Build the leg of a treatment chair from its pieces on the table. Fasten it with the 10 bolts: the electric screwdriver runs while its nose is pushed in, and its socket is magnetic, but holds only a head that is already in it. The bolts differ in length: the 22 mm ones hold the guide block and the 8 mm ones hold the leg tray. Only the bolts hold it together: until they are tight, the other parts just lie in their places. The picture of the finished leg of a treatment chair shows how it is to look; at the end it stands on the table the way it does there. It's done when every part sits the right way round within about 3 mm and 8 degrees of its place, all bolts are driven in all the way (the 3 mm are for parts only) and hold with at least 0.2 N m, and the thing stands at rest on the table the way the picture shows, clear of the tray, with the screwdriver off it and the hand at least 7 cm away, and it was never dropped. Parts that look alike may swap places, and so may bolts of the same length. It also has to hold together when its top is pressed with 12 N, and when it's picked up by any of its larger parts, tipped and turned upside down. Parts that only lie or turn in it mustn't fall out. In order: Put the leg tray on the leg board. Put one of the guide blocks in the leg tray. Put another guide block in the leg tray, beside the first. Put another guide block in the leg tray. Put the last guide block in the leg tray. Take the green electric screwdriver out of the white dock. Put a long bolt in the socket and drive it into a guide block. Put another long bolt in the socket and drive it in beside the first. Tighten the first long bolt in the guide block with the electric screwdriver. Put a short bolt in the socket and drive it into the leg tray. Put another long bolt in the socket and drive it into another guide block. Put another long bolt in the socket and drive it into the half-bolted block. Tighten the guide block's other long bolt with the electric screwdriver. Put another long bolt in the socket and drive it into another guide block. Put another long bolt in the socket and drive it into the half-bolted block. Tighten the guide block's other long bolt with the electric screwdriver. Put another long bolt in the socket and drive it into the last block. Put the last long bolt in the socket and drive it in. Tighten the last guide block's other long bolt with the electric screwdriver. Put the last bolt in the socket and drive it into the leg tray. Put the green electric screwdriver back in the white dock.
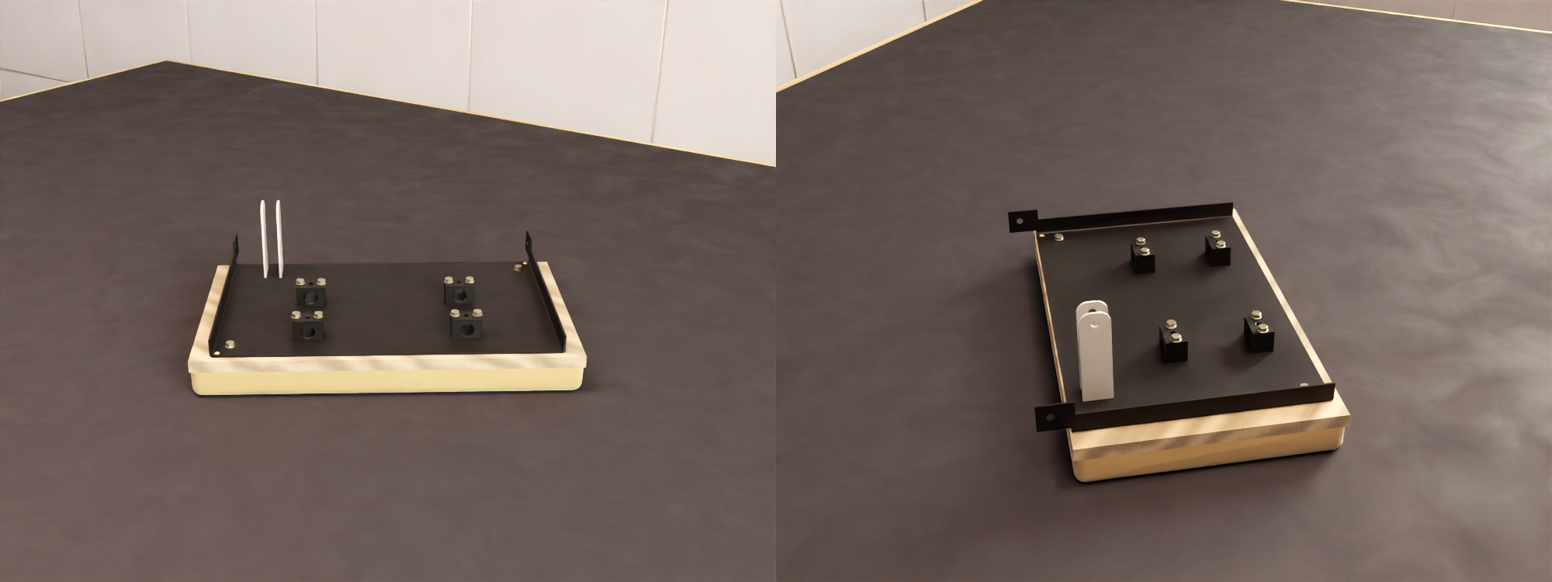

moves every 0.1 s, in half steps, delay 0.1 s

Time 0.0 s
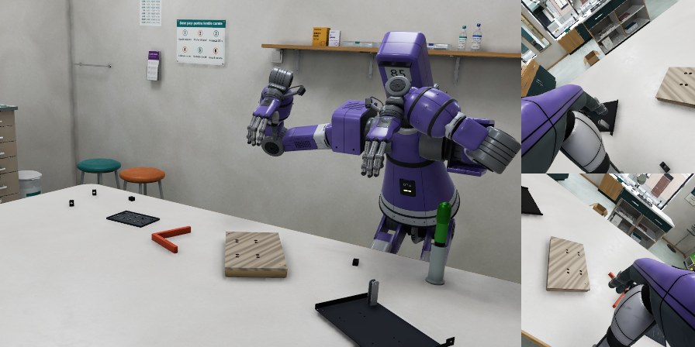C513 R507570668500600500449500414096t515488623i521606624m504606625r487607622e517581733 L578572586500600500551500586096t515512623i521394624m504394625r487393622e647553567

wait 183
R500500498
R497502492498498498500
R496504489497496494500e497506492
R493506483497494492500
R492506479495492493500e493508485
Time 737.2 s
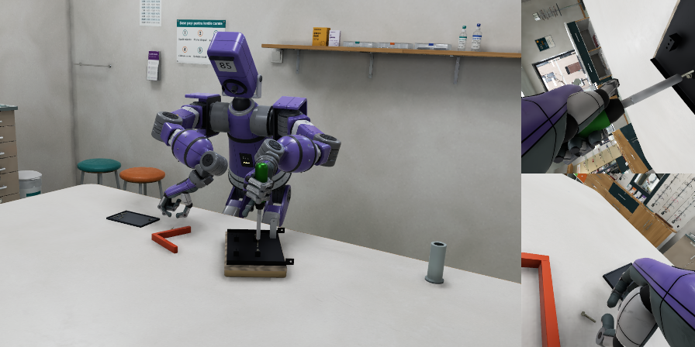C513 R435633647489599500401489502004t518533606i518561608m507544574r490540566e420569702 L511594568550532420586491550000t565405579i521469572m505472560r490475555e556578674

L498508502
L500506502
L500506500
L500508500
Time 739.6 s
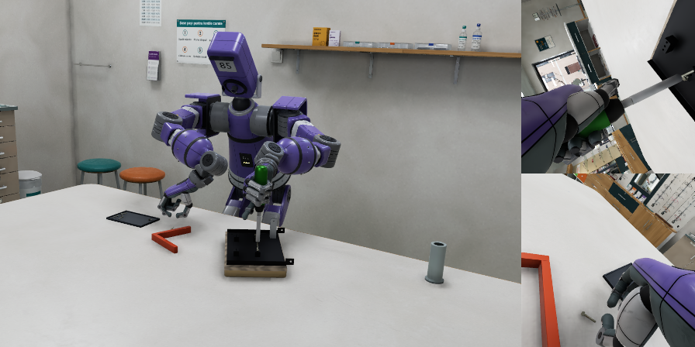C513 R435633647489599500401489502004t518533606i518561608m507544574r490540566e420569702 L511596568550532420586491550000t565405579i521469572m505472560r490475555e556578674

hold
hold
hold
L502500502
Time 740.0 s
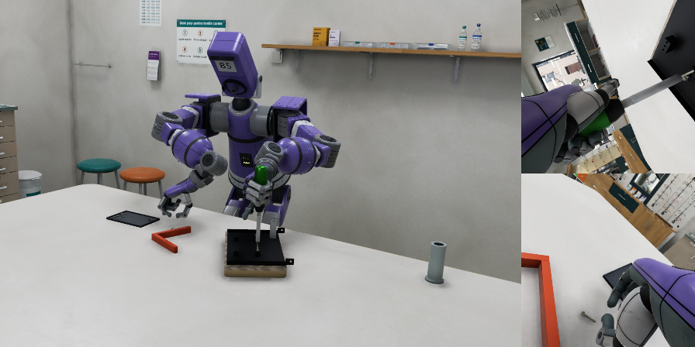C513 R435633647489599500401489502004t518533606i518561608m507544574r490540566e420569702 L511596568550532420586491550000t565405579i521469572m505472560r490475555e556578674

hold
L502502502
L500506502
L498510502
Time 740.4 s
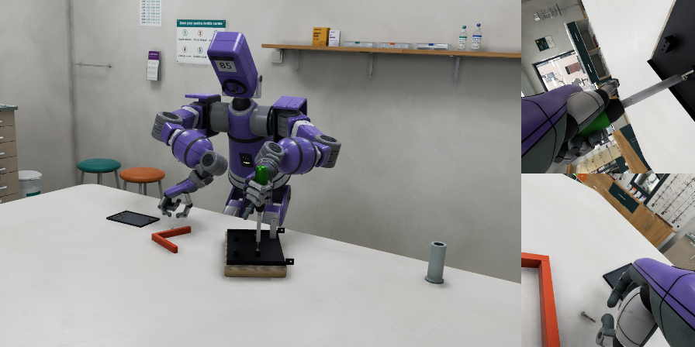C513 R435633647489599500401489502004t518533606i518561608m507544574r490540566e420569702 L511596568550532420586491550000t565405579i521469572m505472560r490475555e556579674

L500500500
hold
hold
hold
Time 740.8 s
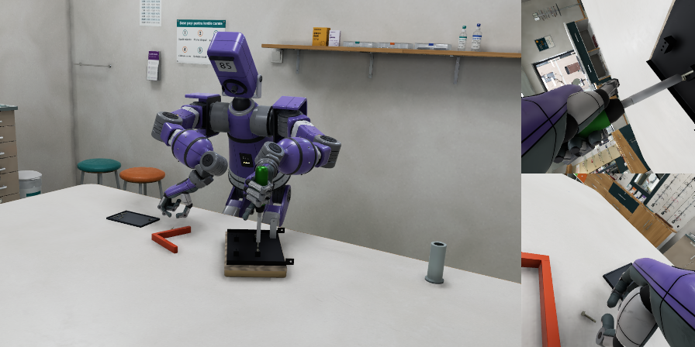C513 R435634647489599500401489502004t518533606i518561608m507544574r490540566e420569702 L511596568550532420586490550000t565405579i521469572m505472560r490475555e556579674

hold
hold
hold
hold
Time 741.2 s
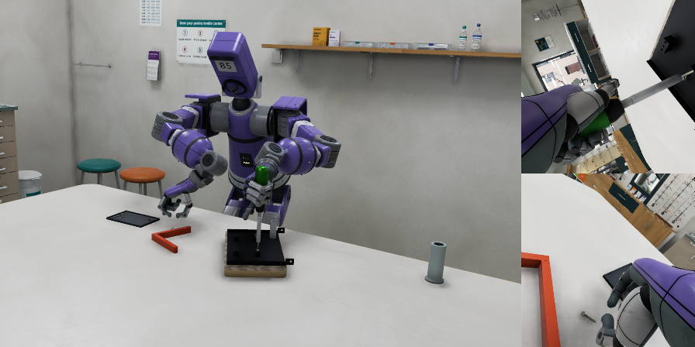C513 R435634647489599500401489502004t518533606i518561608m507544574r490540566e420569702 L511596568550532420586491550000t565405579i521469572m505472560r490475555e556579674

hold
hold
hold
hold
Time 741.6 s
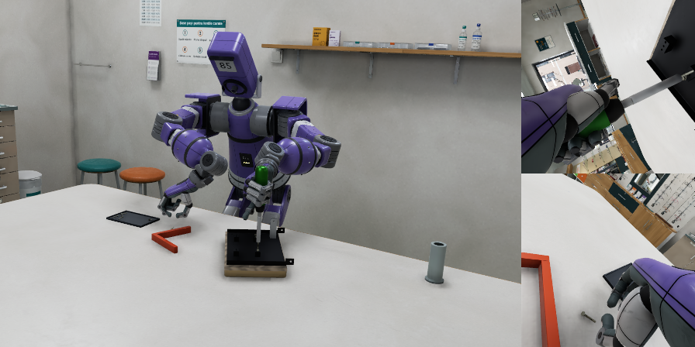C513 R435633647489599500401489502004t518533606i518561608m507544574r490540566e420569702 L511596568550532420586491550000t565405579i521469572m505472560r490475555e556579674

hold
hold
hold
hold
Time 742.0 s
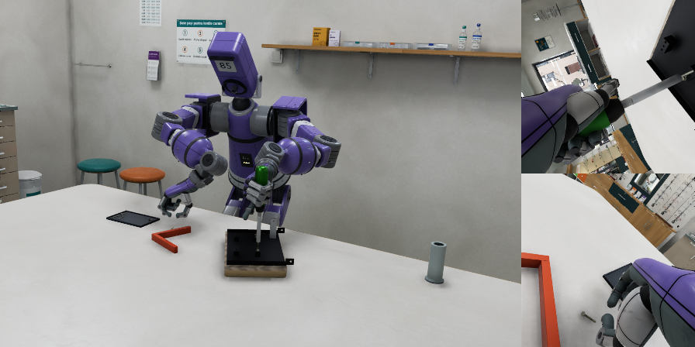C513 R435633647489599500401489502004t518533606i518561608m507544574r490540566e420569702 L511596568550532420586491550000t565405579i521469572m505472560r490475555e556579674

hold
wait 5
L500498502
hold
L498502502
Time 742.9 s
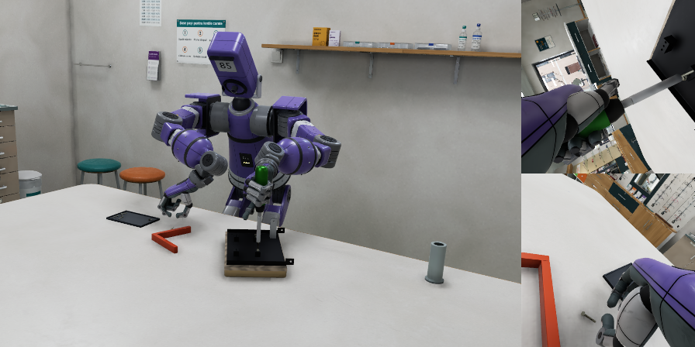C513 R435633647489599500401489502004t518533606i518561608m507544574r490540566e420569702 L511596568550532420586491550000t565405579i521469572m505472560r490475555e556579674

L498504500
L498508500
L500508500
L500510500
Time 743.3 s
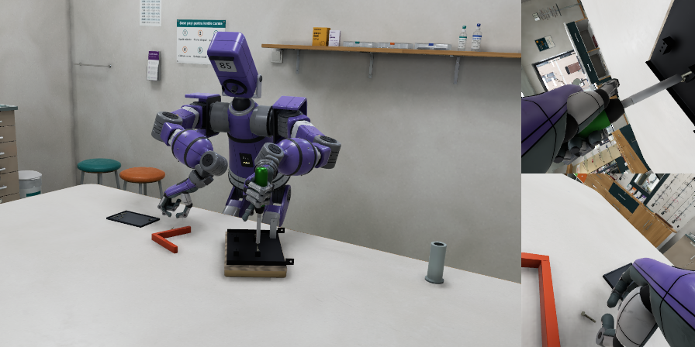C513 R435634647489599500401489502004t518533606i518561608m507544574r490540566e420569702 L511597568550532420586491550000t565405579i521469572m505472560r490475555e556579674

L500508500
L500508500
L500506502
L500506502
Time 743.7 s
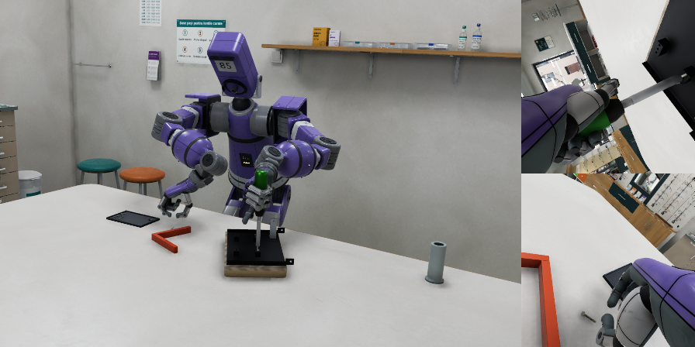C513 R435634647489599500401489502004t518533606i518561608m507544574r490540566e420569702 L511599568550532420586491550000t565405579i521469572m505472560r490475555e556580674

hold
hold
hold
hold
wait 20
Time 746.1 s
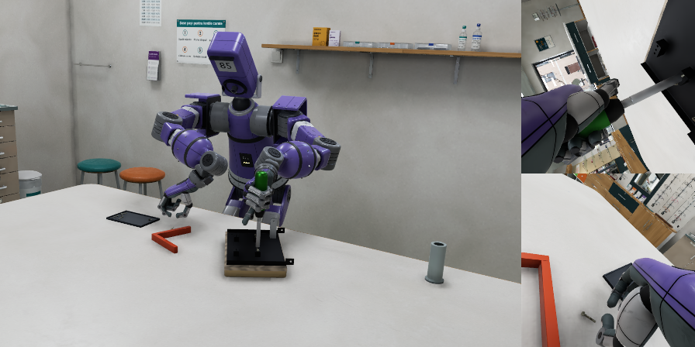C513 R435633647489599500401489502004t518533606i518561608m507544574r490540566e420569702 L511600568550532420586491550000t565405579i521469572m505472560r490475555e556581674

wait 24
L500502500
L500508500
L500514500
L500518500
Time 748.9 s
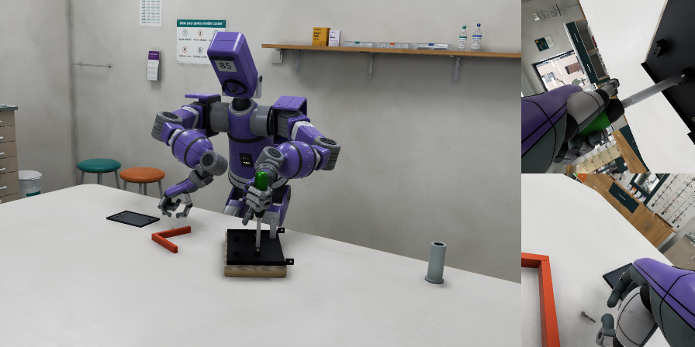C513 R435633647489599500401489502004t518533606i518561608m507544574r490540566e420569702 L511600568550532420586491550000t565405579i521469572m505472560r490475555e556581674

L500518500
hold
hold
hold
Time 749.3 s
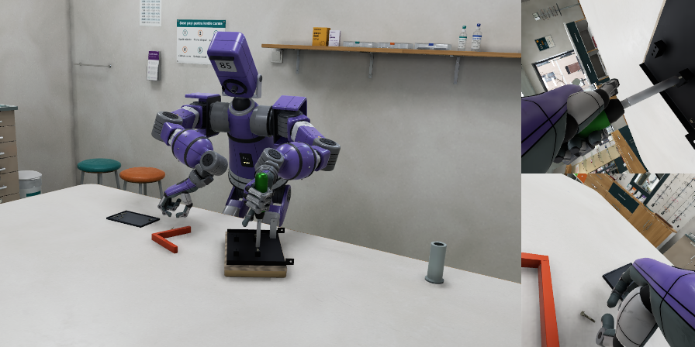C513 R435633647489599500401489502004t518533606i518561608m507544574r490540566e420569702 L511601568550533420586491550000t565405579i521469572m505472560r489475555e556581674

L498514500
hold
hold
L500514500
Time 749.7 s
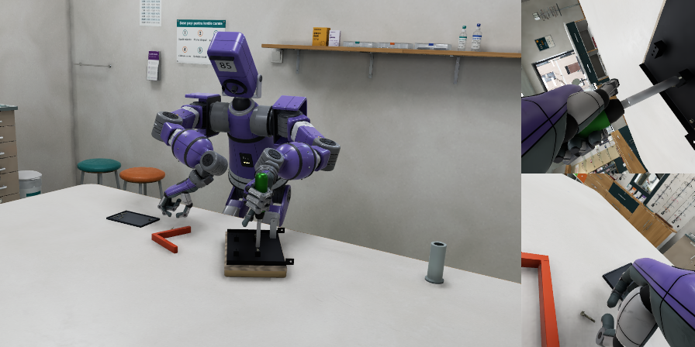C513 R435633647489599500401489502004t518533606i518561608m507544574r490540566e420569702 L511601568550533420586491550000t565405579i521469572m505472560r489475555e556581674

hold
hold
L498514500
hold
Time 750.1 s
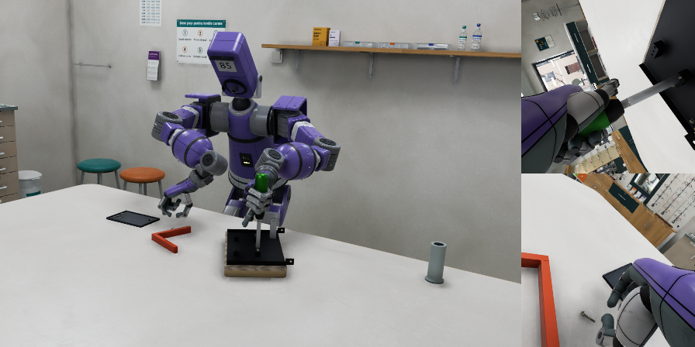C513 R435633647489599500401489502004t518533606i518561608m507544574r490540566e420569702 L511601568550533420586491550000t565405579i521469572m505472560r489475555e556581674

hold
Le489548508
L500514500
hold
